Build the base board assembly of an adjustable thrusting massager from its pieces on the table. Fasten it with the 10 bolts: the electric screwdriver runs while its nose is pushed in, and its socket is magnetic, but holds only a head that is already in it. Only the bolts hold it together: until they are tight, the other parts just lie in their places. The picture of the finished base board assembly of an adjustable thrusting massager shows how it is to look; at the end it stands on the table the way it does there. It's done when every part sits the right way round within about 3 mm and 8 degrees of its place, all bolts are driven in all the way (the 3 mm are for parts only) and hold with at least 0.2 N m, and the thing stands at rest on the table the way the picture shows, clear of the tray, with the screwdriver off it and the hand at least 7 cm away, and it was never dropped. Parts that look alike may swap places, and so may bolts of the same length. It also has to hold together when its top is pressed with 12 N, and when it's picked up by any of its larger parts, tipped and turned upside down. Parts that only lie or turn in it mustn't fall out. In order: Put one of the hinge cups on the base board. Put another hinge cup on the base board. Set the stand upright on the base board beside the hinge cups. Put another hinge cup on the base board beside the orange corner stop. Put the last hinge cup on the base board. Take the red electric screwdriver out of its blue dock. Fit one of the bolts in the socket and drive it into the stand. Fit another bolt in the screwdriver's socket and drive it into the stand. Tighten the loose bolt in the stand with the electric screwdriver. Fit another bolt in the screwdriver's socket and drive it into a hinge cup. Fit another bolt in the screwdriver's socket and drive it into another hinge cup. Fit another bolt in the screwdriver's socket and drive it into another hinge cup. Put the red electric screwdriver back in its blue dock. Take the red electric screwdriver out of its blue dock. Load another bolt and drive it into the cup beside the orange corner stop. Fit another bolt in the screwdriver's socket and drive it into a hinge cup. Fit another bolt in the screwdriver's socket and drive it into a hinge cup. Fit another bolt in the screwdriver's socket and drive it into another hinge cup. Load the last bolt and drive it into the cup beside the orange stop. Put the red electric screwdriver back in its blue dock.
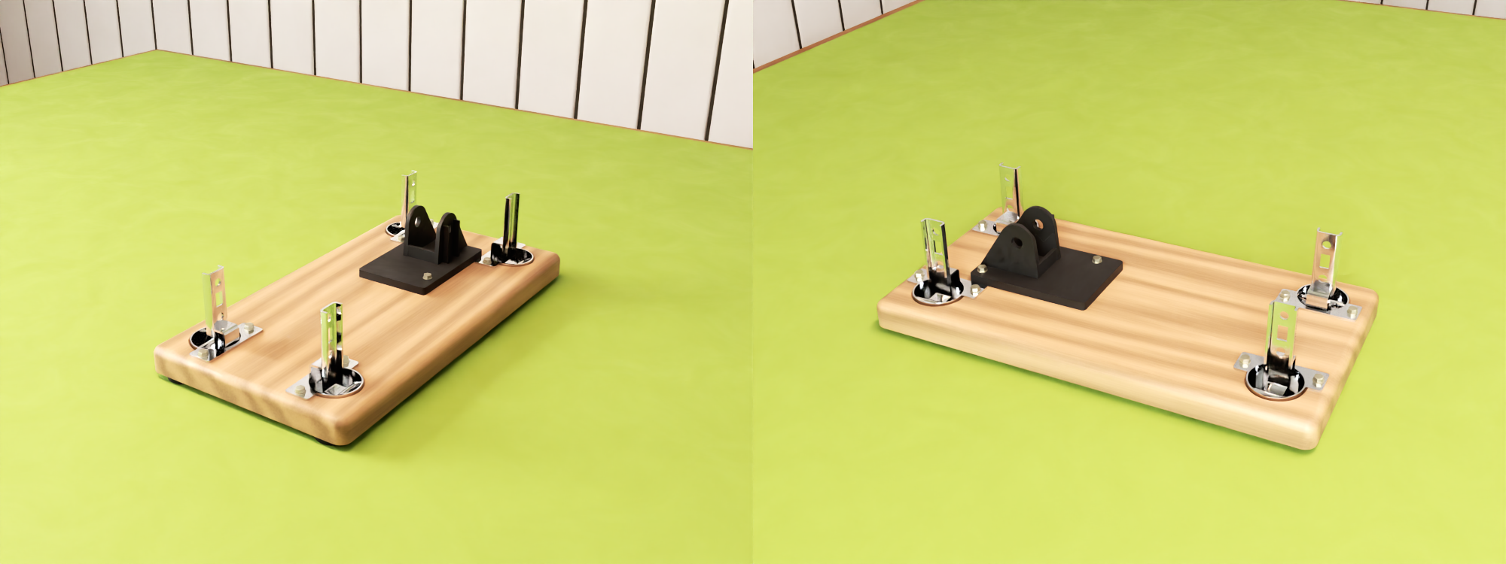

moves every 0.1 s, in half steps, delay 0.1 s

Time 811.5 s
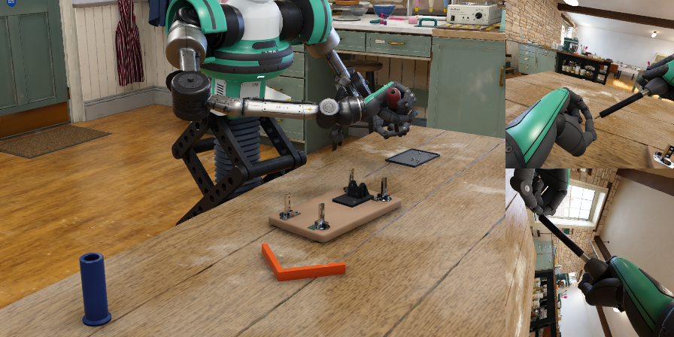C518 R602598645589528464546442568000t536562603i520536570m505535571r491531568l478529567e466587655 L598622682516554417405532503000t518459606i519447607m507456571r490459563l479461557e586615804

hold
hold
hold
hold
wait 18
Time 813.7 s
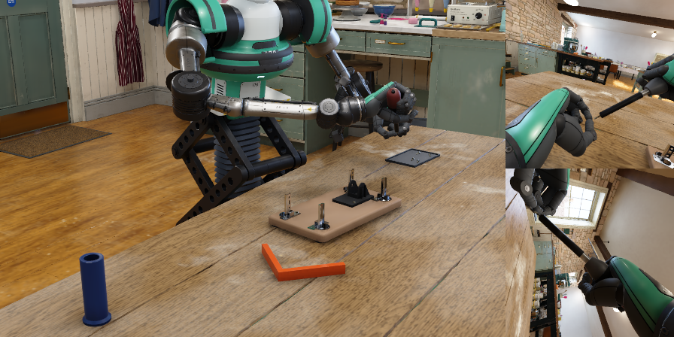C518 R602598645589528464546442568000t536562603i520536570m505535571r491531568l478529567e466587655 L598622682516554417405532503000t518459606i519447607m507456571r490459563l479461557e586615804

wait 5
Lt500499500
R497488490 L501498502504504500500t501494497i501506497
R491476475 L502500503512508498500t502487492i502512492m500500498r500500498l500499498
R480472461497500502500 L506498506519512494500t503480486i504517487m500500497r500500497l500500498
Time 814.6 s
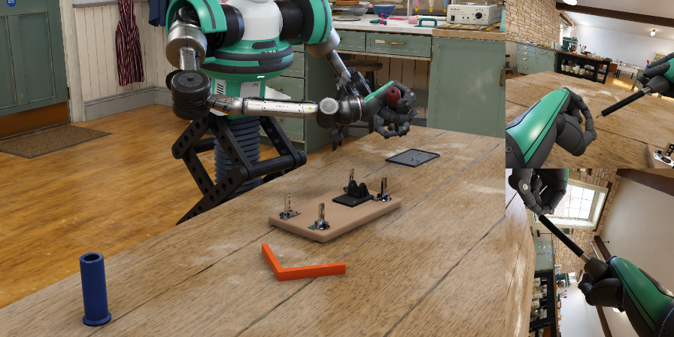C518 R602597644589528464546442568000t536562603i520536570m505535571r491531568l478529567e466587654 L598622682515556418406532505000t518458606i520448607m507456571r490459563l479461557e586615804

R469476453490502506500 L504498507526516492500i504517487m500500497l500500498
R460480447483504507500 L507498508530518492500i504518487m500500497r500500497l500500498
R455484445480504509500 L507502508533520493500t503480485m500500497l500499498
R452488444476504511500 L507502508533520493500t504480485m500500497r500499497l500499498
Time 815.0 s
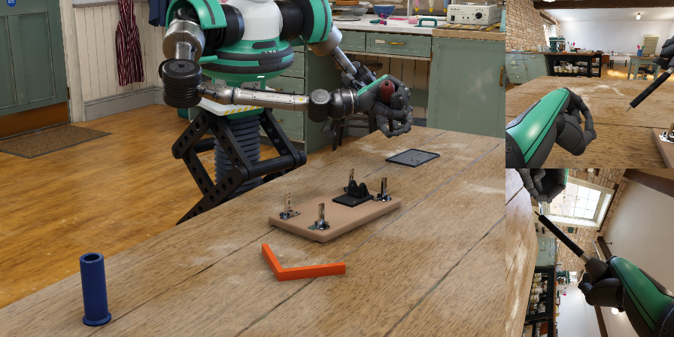C518 R595592633587527460549450572000t536562603i520536570m505535571r491531568l478529567e461579651 L599622683509570429409535522000t517458606i519449607m507456567r490459559l479460554e592610805

R452488444476504511500 L507500508532520491500m500500497l500499498
R452490444476504511500 L507500508532520491500m500499498r500499498
R453490446478504510500 L505500509533520493500l500499499e534466490
R454488448478504510500 L504500507533520493500m500499499r499499499
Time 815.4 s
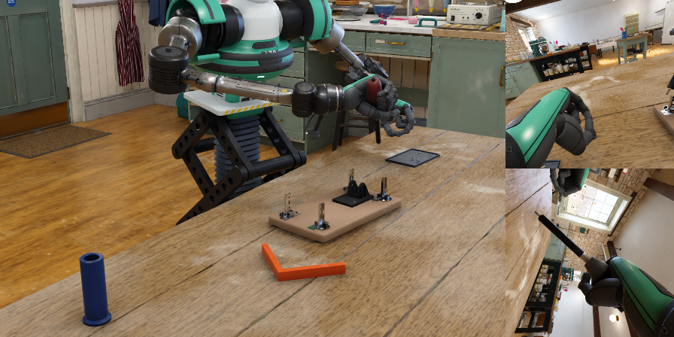C518 R585590621584526452554467578000t536562603i520536570m505535571r491531568l478529567e454570649 L600623686505585447416532543000t517458606i519449607m507456563r490458557l478459552e599604805

R456488447476504511500 L506500506532520491500
R454488448476504511500 L506500506532520491500
R450490448478504510500m500506483 L505500509533520493500
R451490445478504510500 L505502509533520493500
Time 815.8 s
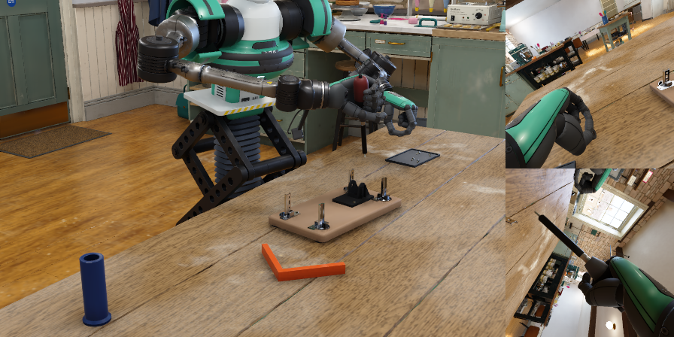C518 R575588610581522446558485580000t536562603i520536570m505535571r491531568l478529567e448564649 L602624688505594468425525562000t517458606i519449607m507455563r490457556l478458551e604598801

R452490444476504511500 L507502508533520493500
R453488446476504511500 L506502506532520491500
R453488446476504511500 L505502504530520492500
R452488444478504510500 L504502507529522495500
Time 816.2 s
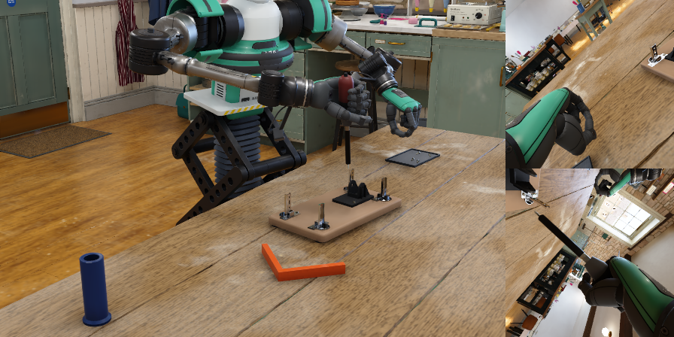C518 R564586598578517440561503580000t536562603i520536570m506535571r491531568l478529567e443560649 L603625690507599490437512576000t517457606i519449607m507455563r490457556l478458551e607594796

R455490445478504510500 L505502509529524495500
R459502452480504509500 L505502509529524495500
R466520460483504507500e494500501 L505504509529526498500
R475536473489504504500 L506504510527528499500e509482483
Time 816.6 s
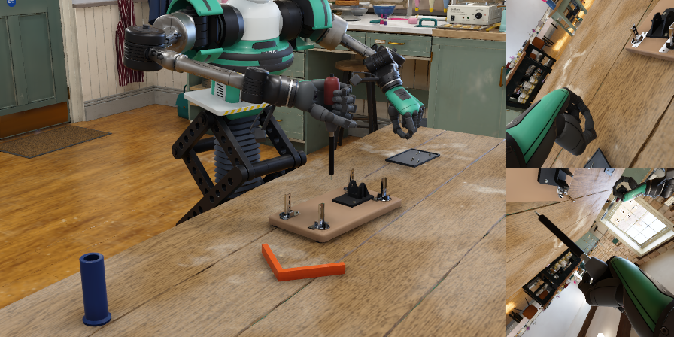C518 R555586586575512435562520576000t536562603i520536570m506535571r491531568l478529567e440558650 L604626692511599510451497587000t517457606i519449607m507455563r490457556l478458551e609592791

R488544486495502503500m499506483 L508506509525528500500
R495546496 L508502509524528502500
R498552501 L504506511524530505500
R500544500 L506504510522532506500
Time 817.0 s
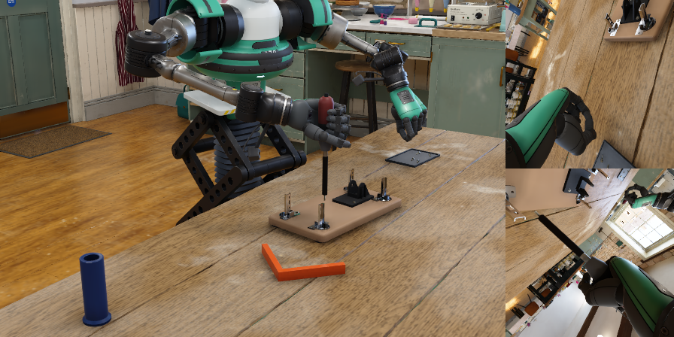C518 R553596583575510434562524575000t536562603i520536570m505535571r491531568l478529567e441561650 L606627695514595526470479593000t517457606i519449607m507455563r490457556l478458551e611589787

R500538500 L506504510519532505500
R498532501 L504504511520530507500
R499526503 L504504511520530507500
R500516500 L504504511520532507500
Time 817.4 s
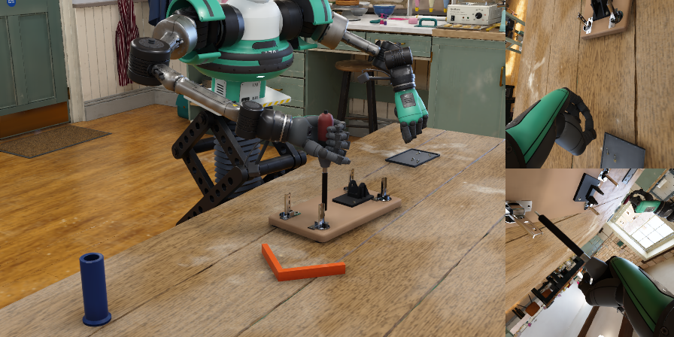C518 R552604583575510434563523574000t536562603i520536570m505535571r491531568l478529567e442565650 L607628697517591537493464593000t517457606i519449607m507455563r490457556l478458551e612587785

Ri501510489 L507506512518532508500
L505506513518532508500
L502506512520532507500
L504504511520532507500
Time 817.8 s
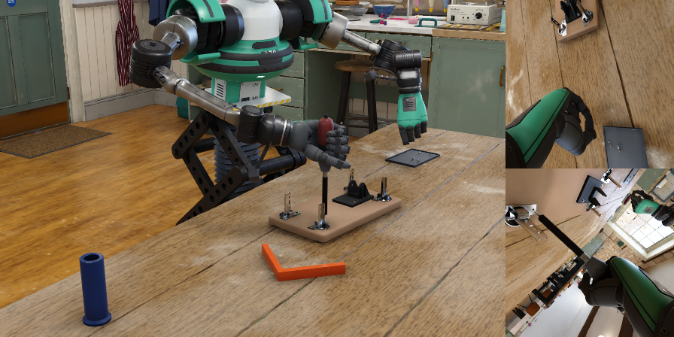C518 R553605583574510434563523574000t536562603i520536570m505535571r491531568l478529567e443567650 L608630700522586545517451585000t517457606i519449607m507455563r490457556l478458551e612585782

L505504513517532509500t503480486
L506504515515532510500t503483488i504515489m500500499r500499499l500500499
L507504517513534511500i504516489
L508504514510534513500t503486490i503514491
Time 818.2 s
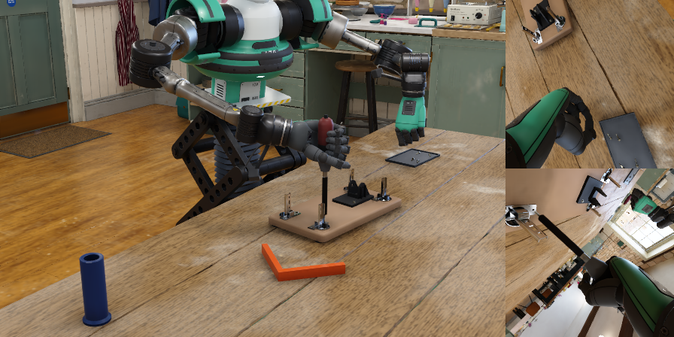C518 R553605583574510434563523574000t536562603i520536570m505535571r491531568l478529567e443567650 L610631703529582550540443572000t517457607i519449608m507455562r490457556l478458551e612585778

L507506517506534515500t503483488i504515489m500500501l500500501
L507504517502534515500t503486490i503513491m500500503r500501502
L510504517498534517500t501492495i501507496m499501506r500500504l501501503
Rl500510478 L510504517496532518500t500503499i499496499m499501509r501504506l502503506
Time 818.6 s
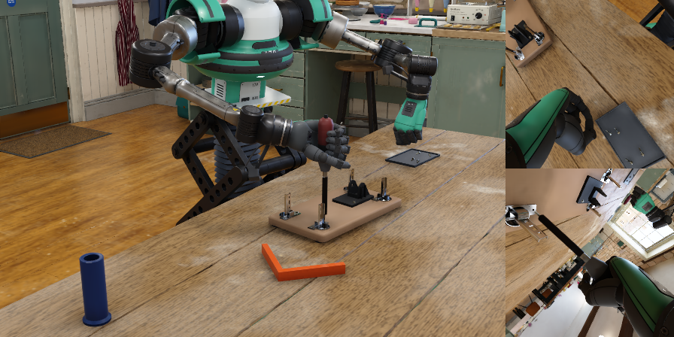C518 R553605583574510434563523574000t536562603i520536570m505535571r491531568l478529567e443567650 L611632706532584545562446557000t517457607i519449608m507455564r490457557l478458551e612584778

L508504518493532520500t500501500i500499500m500501504r500502505l501502504
L508502518491530521500t500506500i499494500m500500502
L510504517490528522500t500502500i500498500m500500502r500500502l500500502
L510506517490528522500t500505500i499496500r500500502
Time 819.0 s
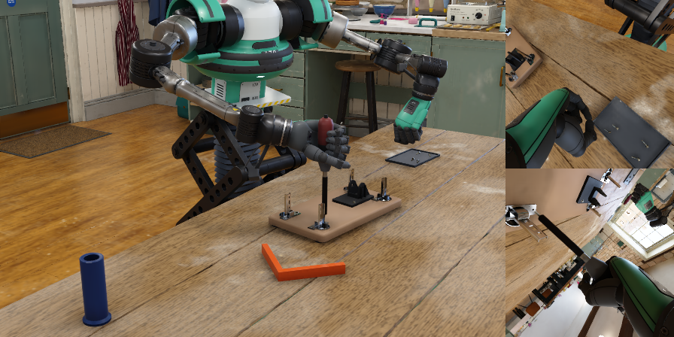C518 R553605583574510434563523574000t536562603i520536570m505535571r491531568l479529567e443567650 L613633710528590533581459542000t517461606i519444608m506456570r490459562l479461556e612584782

L511506519490530522500t500502500i500499500m500500502r500500502l500500502
L508504518490530522500t500503500i499497500m500500502r500500502l500500502
L510504517490530522500t500501500i500499500m500500502r500500502
L510504517490528522500t501502500i500498500
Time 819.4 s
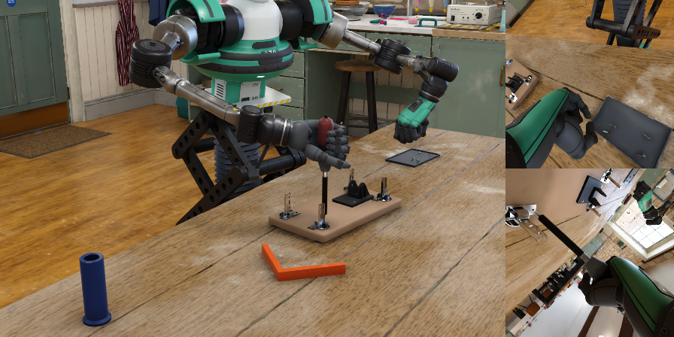C518 R553605583574510434563523574000t536562603i520536570m505535571r491531568l479529567e443567650 L615634713519596520594476525000t517464606i518442608m506457573r490460565l479461559e612585786

L510504517490528522500t500501500
L510504517491528521500t500502500i499498500e502496499
L509504516491528521500
L507512512493522516500i500499500
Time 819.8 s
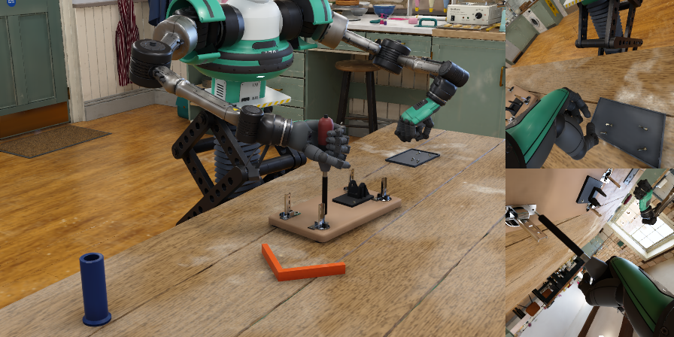C518 R553605583574510434563523574000t536562603i520536570m505535571r491531568l479529567e443567650 L617636716506599511600493506003t517466606i518440608m506456574r490460566l479461559e612585786

L504526507496514509500
L502524503498506504500
Ri500510489
hold
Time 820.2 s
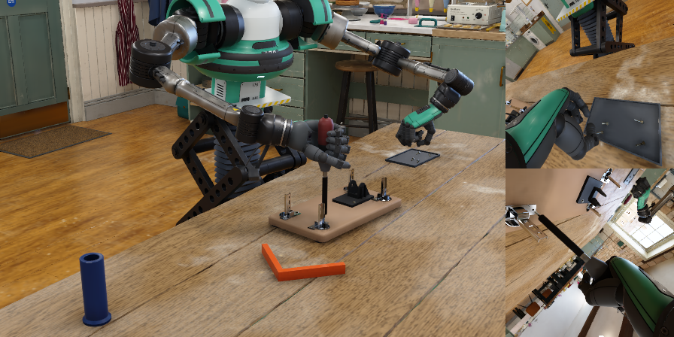C518 R553605583574511434563523574000t536562603i520536570m505535571r491531568l479529567e443567650 L617640717501600507600500497004t517467606i518439608m506456574r490460566l479461559e612586785

hold
L498500501
Rm500506483
hold
hold
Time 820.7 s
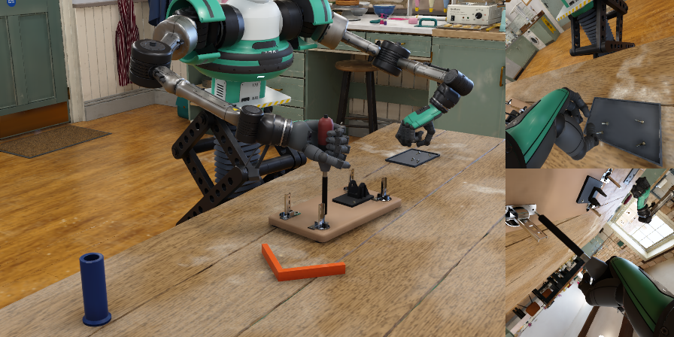C518 R553605583574510434563523574000t536562603i520536570m506535571r491531568l479529567e443567650 L617640717501600507600499497004t517467606i518439608m506456574r490460566l479461559e612587785

hold
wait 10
Ri501509489
hold
hold
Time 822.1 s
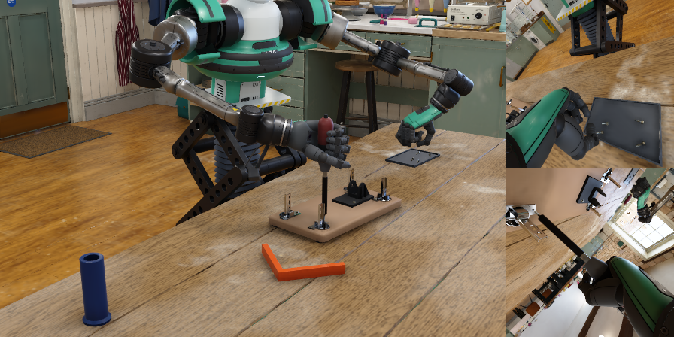C518 R553605583574510434563523574000t536562603i520536570m506535571r491531568l479529567e443567650 L617640717501600507600499497004t517467606i518439608m506456574r490460566l479461559e612587785

hold
hold
Rm499506483
hold
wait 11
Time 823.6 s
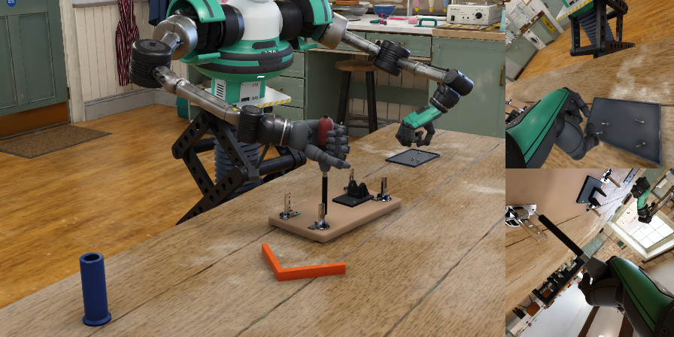C518 R553605583574510434563523574000t536562603i520536570m505535571r491531568l479529567e443567650 L617640717501600507600499497004t517467606i518439608m506456574r490460566l479461559e612587785

hold
hold
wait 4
R499500498
R501504497l499509478
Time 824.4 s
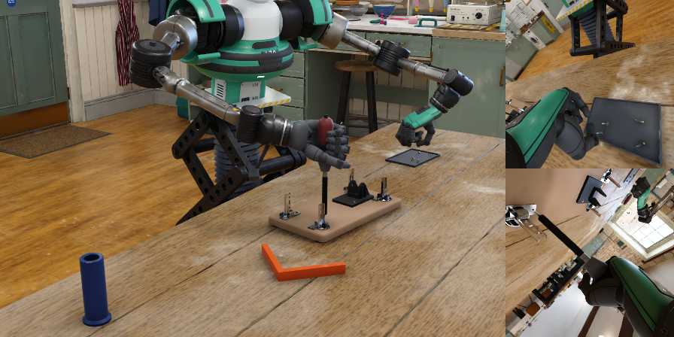C518 R553605583574510434563523574000t536562603i520536570m505535571r491531568l479529567e443567650 L617640717501600507600499497004t517467606i518439608m506456574r490460566l479461559e612587785

hold
R501502502
hold
R501502502l500510478
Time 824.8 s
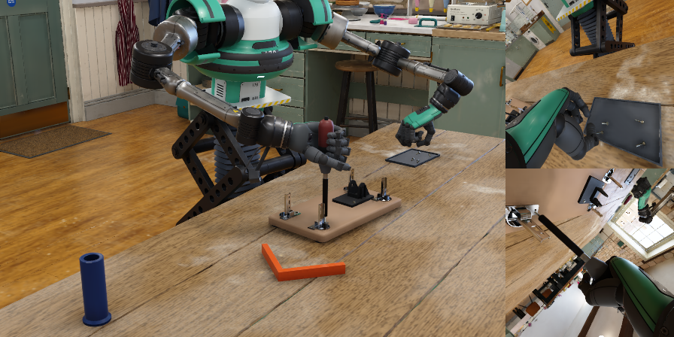C518 R553606583574510434563523574000t536562603i520536570m505535571r491531568l478529566e444567650 L617640717501600507600499497004t517467606i518439608m506456574r490460566l479461559e612587785

hold
R500502500i500510489
hold
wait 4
Rl500510478
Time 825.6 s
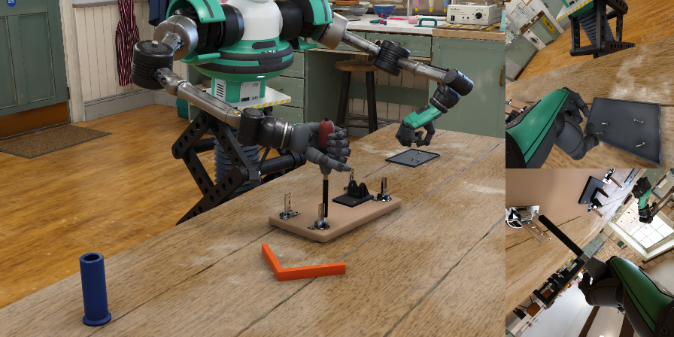C518 R553607582574511434563523574000t535562603i519536570m505535571r491531568l478529567e444567650 L617640717501600507600499497004t517467606i518439608m506456574r490460566l479461559e612587785

hold
R499496503
R500494504
R500494504
Ri501509488
hold
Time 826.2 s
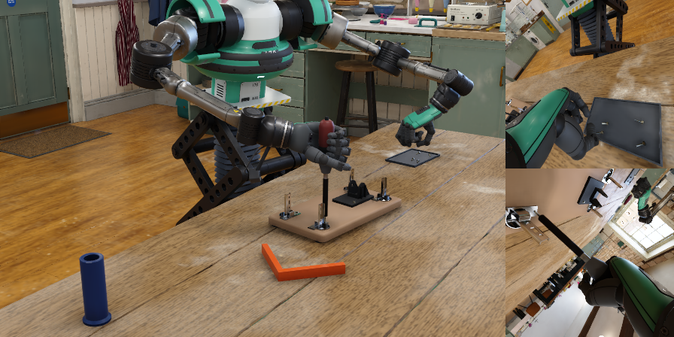C518 R553606583574511434563523574000t536562603i519536570m505535571r491531568l478529567e444567650 L617640717501600507600499497004t517467606i518439608m506456574r490460566l479461559e612587785

R498500501
R498502501
R500504500
hold
hold
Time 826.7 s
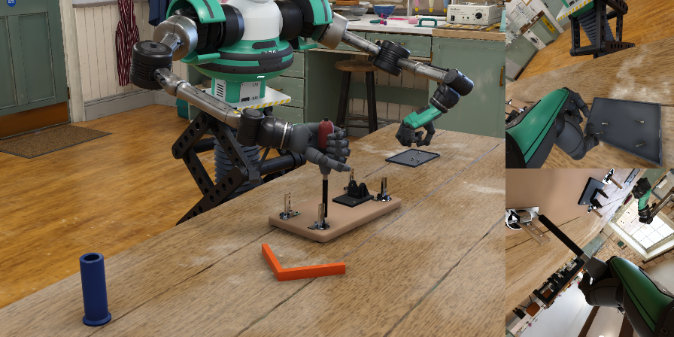C518 R553607583574511434563523574000t536562603i520536570m505535571r491531568l478529567e444568650 L617640717501600507600499497004t517467606i518439608m506456574r490460566l479461559e612587785

Rm500507484
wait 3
R498500501
R498502501i500510489
R498502501
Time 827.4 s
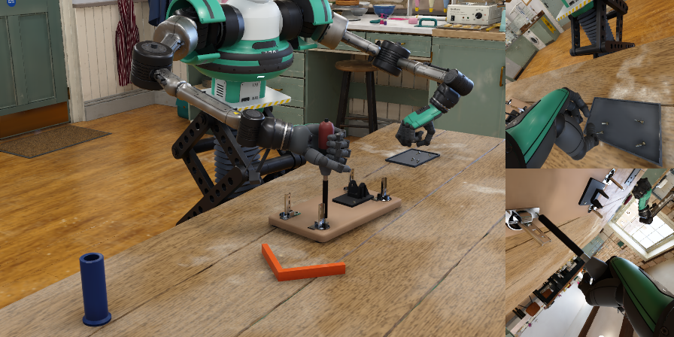C518 R553608583574511434563523574000t536562603i520536570m506535571r491531568l479529567e444568650 L617640717501600507600499497004t517467606i518439608m506456574r490460566l479461559e612587785

R501502502
R500504500
R502504499
hold
